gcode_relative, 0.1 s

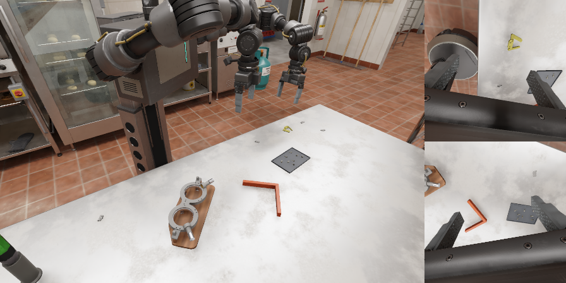R 456 -29 274, 0 0 -100, 0 100 0, 110. L 538 348 152, -4 -23 -97, 82 -56 9, 110. Base. Camera 714 -734 642, -40 70 -59, 88 48 -2

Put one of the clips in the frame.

T2 G91 G1 X4.7 Y4.9 Z4.7 A2.0 B-0.3 C-2.1 S110.0
